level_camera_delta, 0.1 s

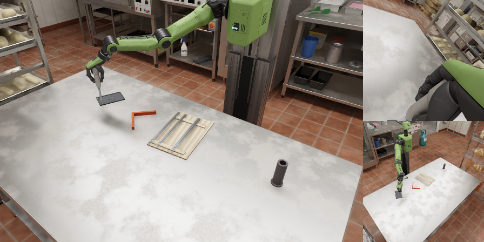R -461 688 1311, -2 100 2, -100 -2 0, 21, tips 15 21 124, 23 57 125, 6 57 125, -11 43 56. Base. Camera 845, 0 59 81, 100 0 0

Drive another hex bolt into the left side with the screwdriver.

R491489506499502500485t500519496i498491496m500492495r500500500 B500500500
